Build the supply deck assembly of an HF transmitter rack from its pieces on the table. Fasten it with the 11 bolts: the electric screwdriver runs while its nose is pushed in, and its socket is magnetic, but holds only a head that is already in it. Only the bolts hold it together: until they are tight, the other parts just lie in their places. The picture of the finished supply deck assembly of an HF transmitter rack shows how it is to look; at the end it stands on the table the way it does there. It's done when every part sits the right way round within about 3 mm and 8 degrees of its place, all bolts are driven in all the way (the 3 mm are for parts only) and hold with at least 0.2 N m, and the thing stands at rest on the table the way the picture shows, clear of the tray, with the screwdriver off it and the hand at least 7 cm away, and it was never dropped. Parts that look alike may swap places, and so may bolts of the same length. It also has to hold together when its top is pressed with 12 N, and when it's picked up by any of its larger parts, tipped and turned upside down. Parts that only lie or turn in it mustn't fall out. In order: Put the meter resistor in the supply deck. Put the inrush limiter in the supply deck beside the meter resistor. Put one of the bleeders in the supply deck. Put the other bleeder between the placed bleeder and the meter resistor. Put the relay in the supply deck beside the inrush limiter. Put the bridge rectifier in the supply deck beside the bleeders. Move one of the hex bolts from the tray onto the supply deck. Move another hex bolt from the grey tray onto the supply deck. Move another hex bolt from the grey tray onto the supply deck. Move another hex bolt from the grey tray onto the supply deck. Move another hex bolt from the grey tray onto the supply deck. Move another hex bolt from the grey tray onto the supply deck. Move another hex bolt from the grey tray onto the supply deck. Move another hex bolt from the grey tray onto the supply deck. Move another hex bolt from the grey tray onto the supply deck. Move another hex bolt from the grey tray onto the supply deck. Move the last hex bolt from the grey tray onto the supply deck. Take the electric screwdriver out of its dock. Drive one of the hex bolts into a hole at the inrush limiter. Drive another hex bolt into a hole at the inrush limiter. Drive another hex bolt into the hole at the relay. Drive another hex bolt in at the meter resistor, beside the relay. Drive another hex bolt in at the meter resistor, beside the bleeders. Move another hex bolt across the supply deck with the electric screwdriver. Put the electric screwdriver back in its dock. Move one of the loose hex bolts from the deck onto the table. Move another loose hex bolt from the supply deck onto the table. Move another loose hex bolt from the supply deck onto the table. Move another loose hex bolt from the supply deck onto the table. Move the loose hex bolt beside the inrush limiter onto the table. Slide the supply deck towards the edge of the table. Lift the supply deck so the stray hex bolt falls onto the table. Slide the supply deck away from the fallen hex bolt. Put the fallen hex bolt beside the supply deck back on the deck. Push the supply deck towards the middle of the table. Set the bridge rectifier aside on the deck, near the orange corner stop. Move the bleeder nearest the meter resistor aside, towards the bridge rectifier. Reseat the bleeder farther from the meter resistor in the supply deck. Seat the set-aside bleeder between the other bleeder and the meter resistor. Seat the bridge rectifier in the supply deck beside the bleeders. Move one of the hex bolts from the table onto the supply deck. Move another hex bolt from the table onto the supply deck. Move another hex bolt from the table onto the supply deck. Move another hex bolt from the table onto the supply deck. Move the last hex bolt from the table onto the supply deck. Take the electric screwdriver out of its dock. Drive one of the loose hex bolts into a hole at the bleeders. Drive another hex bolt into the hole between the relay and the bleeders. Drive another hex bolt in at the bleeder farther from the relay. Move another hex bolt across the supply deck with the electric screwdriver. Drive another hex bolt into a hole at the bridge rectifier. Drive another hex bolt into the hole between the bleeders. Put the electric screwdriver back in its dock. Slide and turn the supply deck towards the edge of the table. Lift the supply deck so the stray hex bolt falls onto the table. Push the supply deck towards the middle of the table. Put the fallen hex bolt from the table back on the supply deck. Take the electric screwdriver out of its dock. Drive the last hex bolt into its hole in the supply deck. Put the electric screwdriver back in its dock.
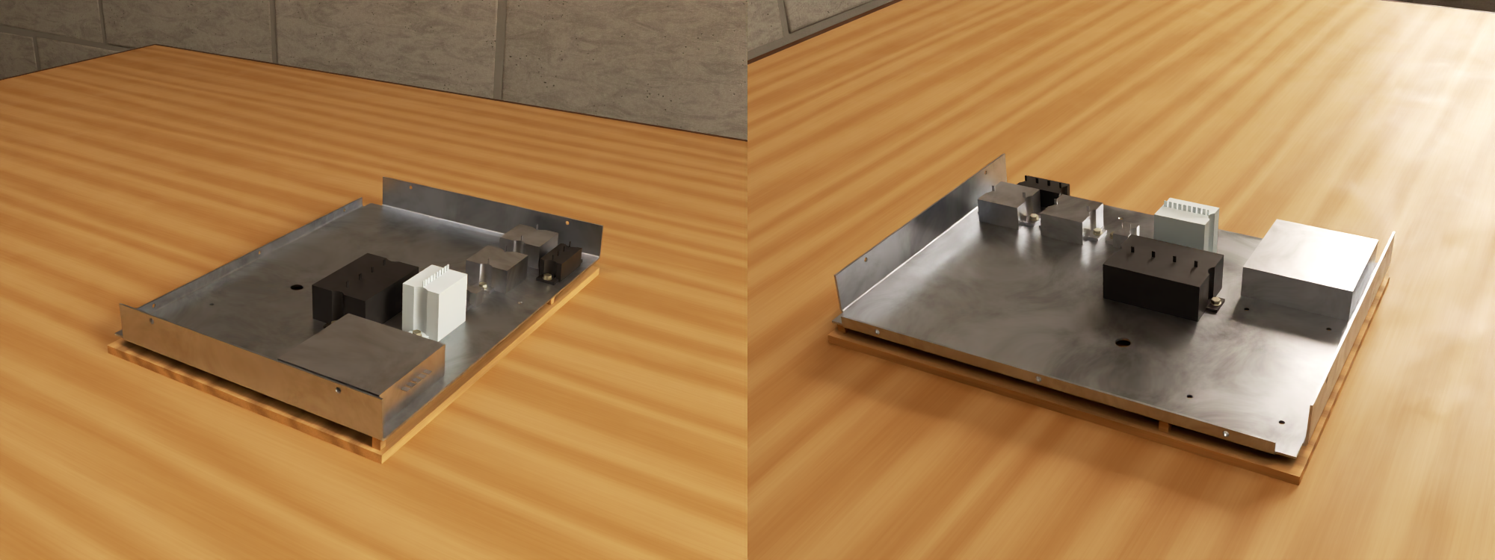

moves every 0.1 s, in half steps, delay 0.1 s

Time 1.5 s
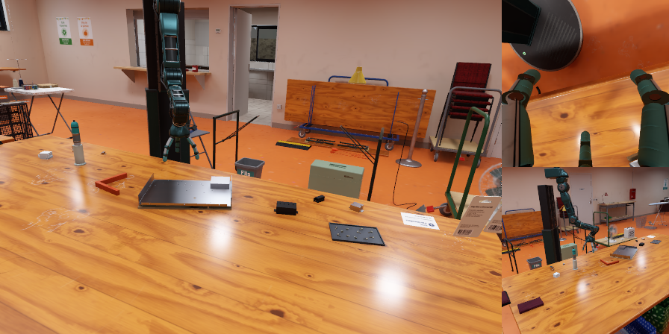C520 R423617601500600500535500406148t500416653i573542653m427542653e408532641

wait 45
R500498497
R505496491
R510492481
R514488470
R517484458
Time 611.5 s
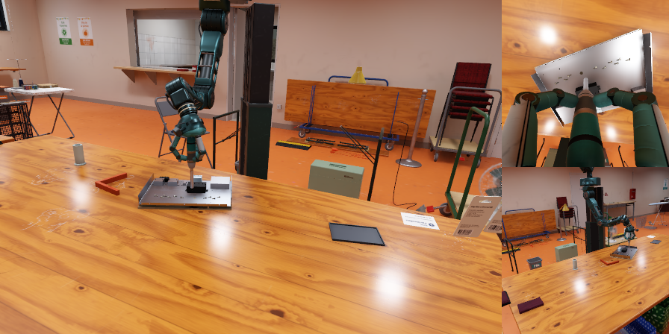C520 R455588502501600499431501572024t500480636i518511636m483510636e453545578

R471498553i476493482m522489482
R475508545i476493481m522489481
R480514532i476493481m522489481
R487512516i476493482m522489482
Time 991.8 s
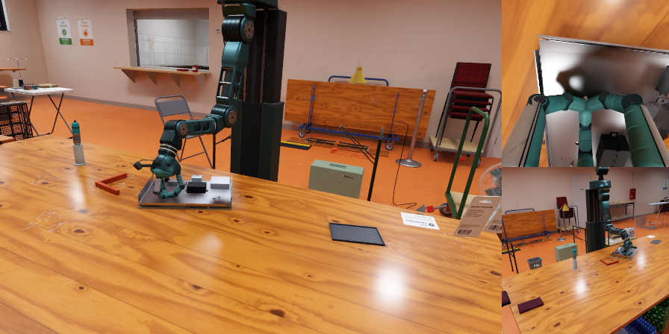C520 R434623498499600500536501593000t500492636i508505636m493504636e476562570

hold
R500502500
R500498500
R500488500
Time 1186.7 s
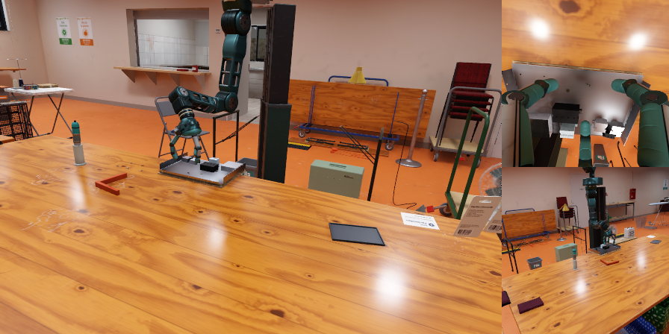C520 R443602555500600499433500574100t500441653i550529653m450529653e475554616

R498500501t500486500i516509499m485509499 B502500495
R492500506500502500500t500487499i513507499m488507499 B507500482
R480500517500508500500t500492500 B515499462
R466500528500512500500t500495500 B521499443
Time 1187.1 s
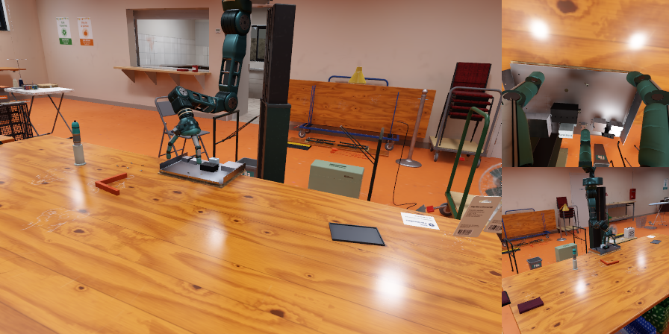C520 R441602556500600499434500575144t500420653i570541652m430540653e474554617

R458502535502514499500t500499500 B525498432
R467502532502514499500 B525498429
R484500521 B523498434
R503498503500500500500 B517498449
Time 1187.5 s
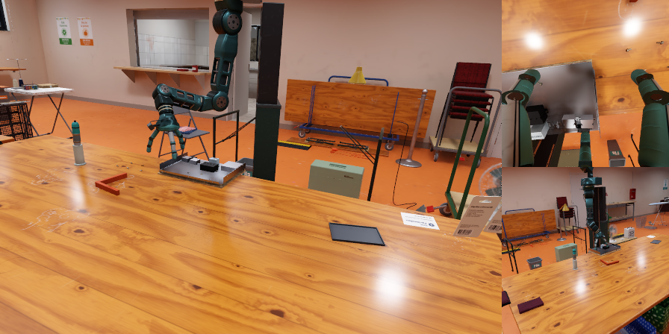C520 R415602573500600500455500589148t500416653i573542652m427542652e463554622

R517498483500494503500 B510499470
R527500464501488502500
R531500456501484502500
R526498463500486500500
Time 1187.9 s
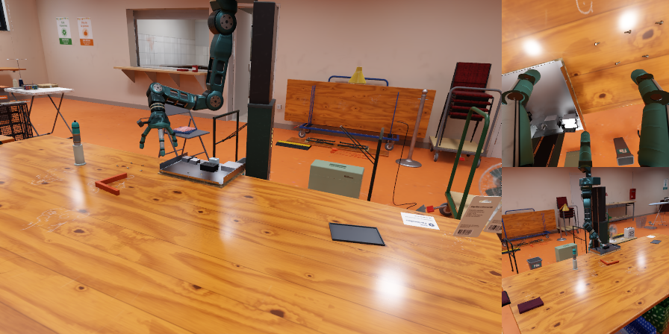C520 R407602579500600500461500592148t500416653i573542652m427542652e458554625

R515500477499492498500
R505500491499496498500
hold
hold
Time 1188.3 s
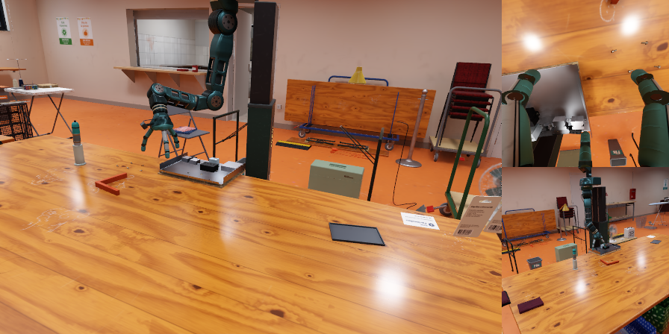C520 R411602573500600500454500589148t500416652i573542652m427542652e458554624

hold
R500500500
R498500501
R500500500
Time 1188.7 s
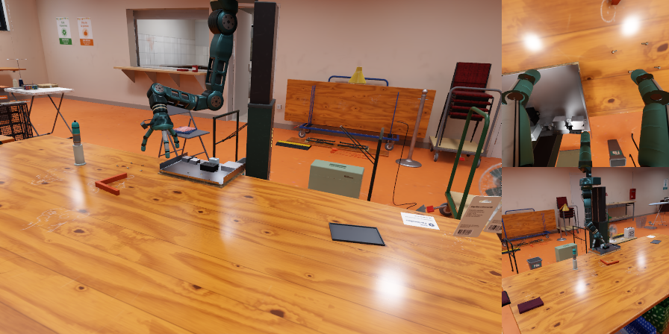C520 R411602573500600500454500589148t500416652i573542652m427542652e457554624

hold
hold
hold
R508500504
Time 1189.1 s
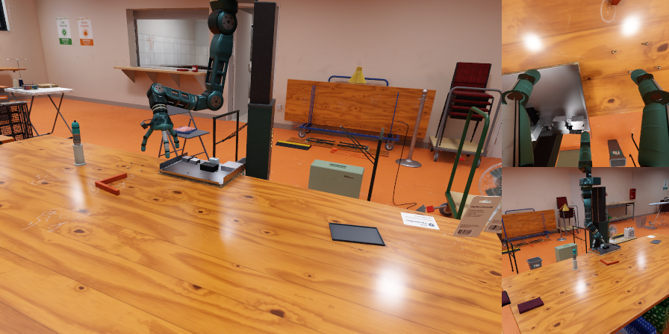C520 R411602573500600500454500589148t500416652i573542652m427542652e458554624

R519500507
R538498515500498500500
R556498521500496500500
R575500531500494500500
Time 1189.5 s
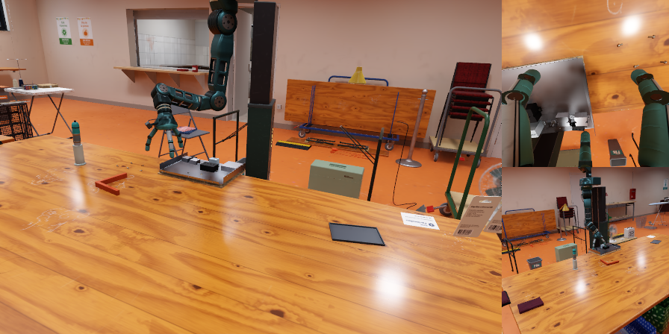C520 R417602575500600500453500588148t500416652i573542652m427542652e461555626

R587502539
R598502546501496502500
R601500546504494502500
R600498542505494503500
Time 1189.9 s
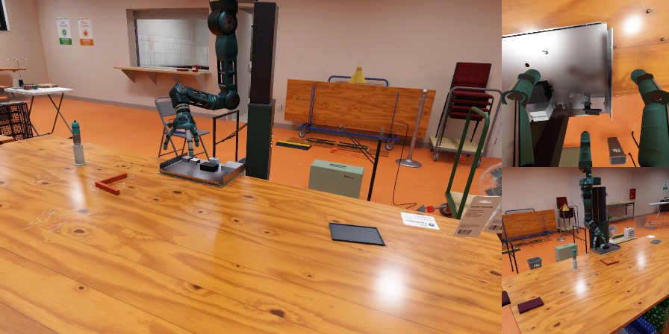C520 R436602583499600501450499587148t500416652i573542652m427542652e476555637

R596496540508494504500
R595500543505494503500
R594504547501494502500
R590506555497494500500
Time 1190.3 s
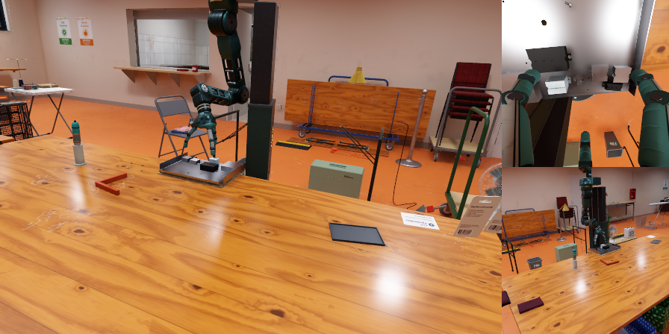C520 R456602592496600505447494584148t500416652i573542652m427542652e487550654

R583504559495494497500
R573504554495494494500
R561504545495494494500
R544504534496494495500
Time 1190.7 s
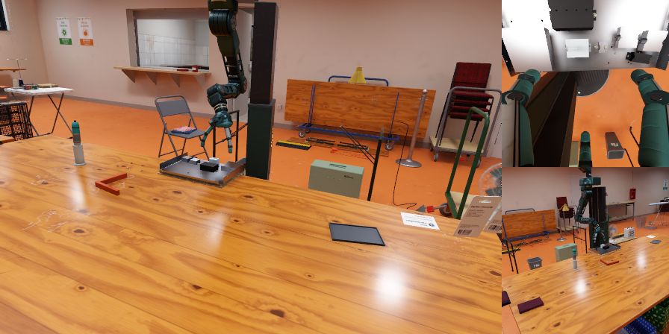C520 R473603603497600502443497582148t500416652i573542652m427542652e485539677

R528502524496496495500
R513502513
R507502505
hold
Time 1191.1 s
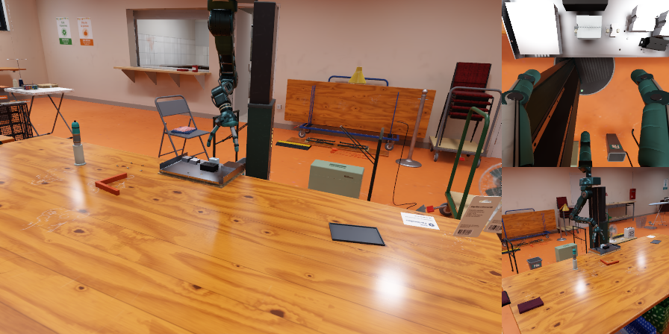C520 R478603608500600499441500581148t500416652i573542652m427542652e474534687

hold
hold
hold
hold
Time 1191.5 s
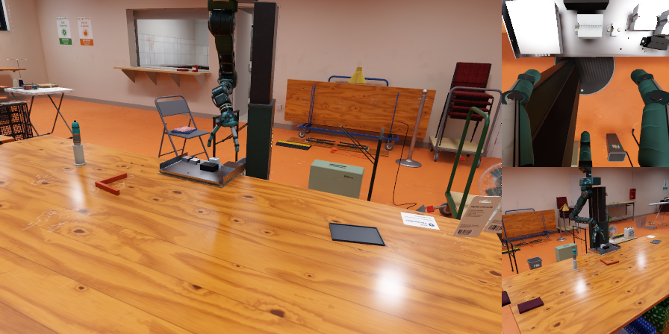C520 R478603608500600499441500581148t500416652i573542652m427542652e473534687

hold
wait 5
R500502500
R500506500
R500516500
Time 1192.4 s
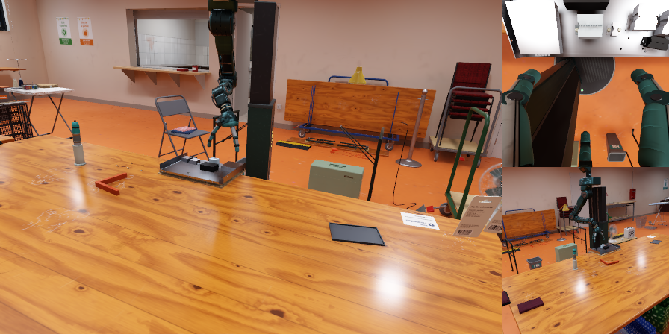C520 R478604608500600499441500581148t500416652i573542652m427542652e473534687

R497526500
R497536500
R498542501
R498544501
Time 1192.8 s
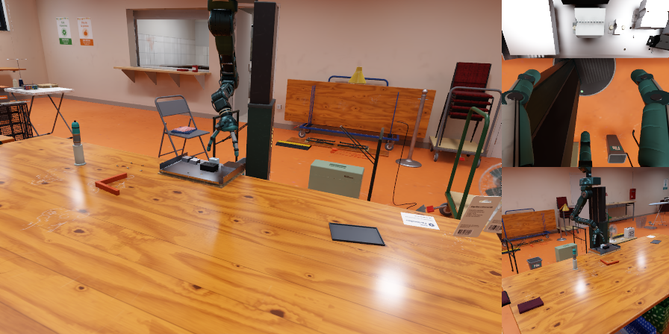C520 R478610608500600500441500581148t500416652i573542652m427542652e475535686

R498542501
R498538501
R500532500
R500524497
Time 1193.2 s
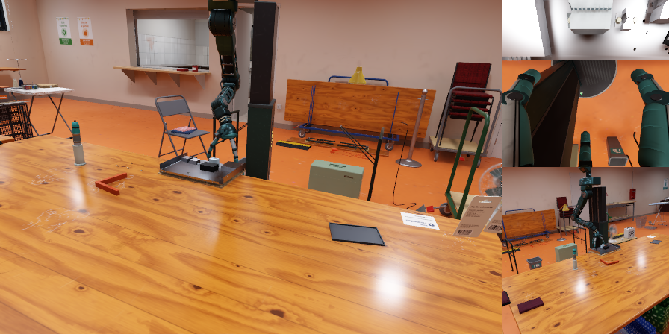C520 R477618608500600500441500581148t500416652i573542652m427542652e477536683

R500516497
R498510494
R498506491
R497502487
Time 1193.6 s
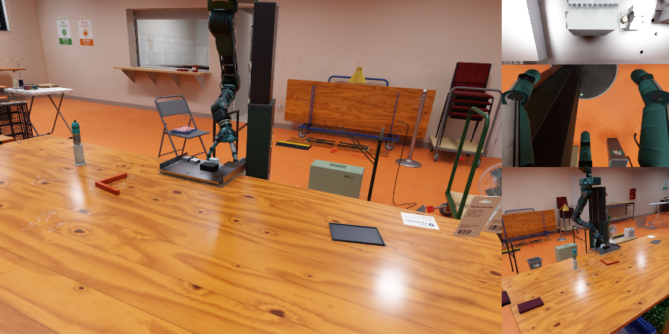C520 R477622607500600499441500581148t500416652i573542652m427542652e477538682

R496502485
R494500484
R490500482
R487500475
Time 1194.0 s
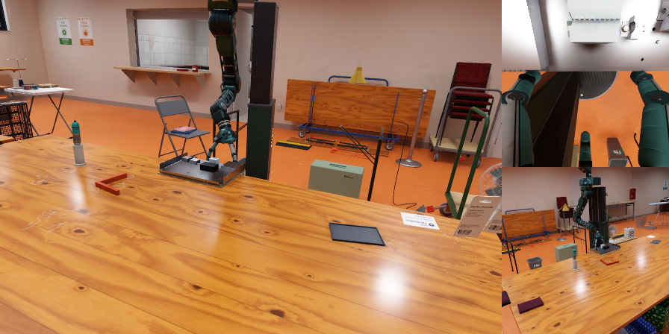C520 R477622605500600500441500580148t500417653i573542652m427542652e478539679

R486500467
R484498462t500497499
R483498457t500496499i504503499
R481498456t500495498i506503498
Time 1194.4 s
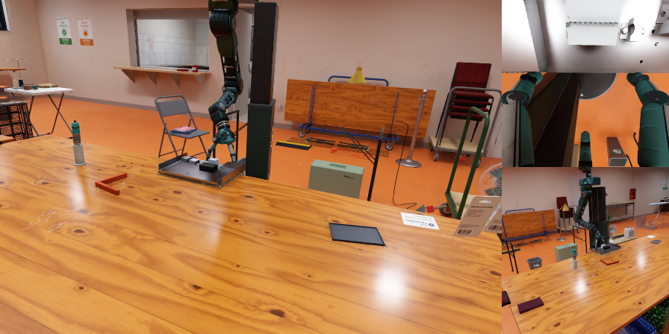C520 R475622602500600501441500581146t500419653i568539654m427542652e480541676

R485498463i507504497
R486498467t500495498i508505496
R487498466t500494498i510505496
R487498466i511506495
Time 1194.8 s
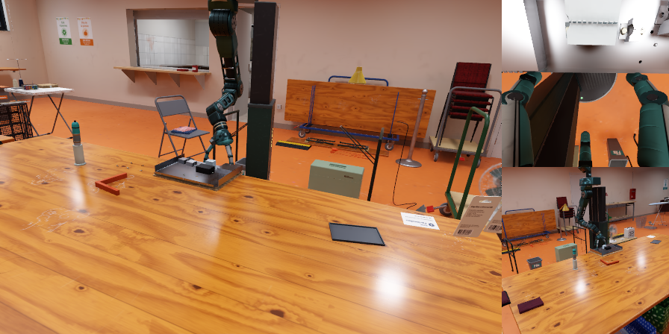C520 R473622597500600501441499581147t500418653i568539654m427542652e480544671

R486498465t500494498i511506495
R485498466t500494498i511506495
R483498467i511507495
R486496470i512507494
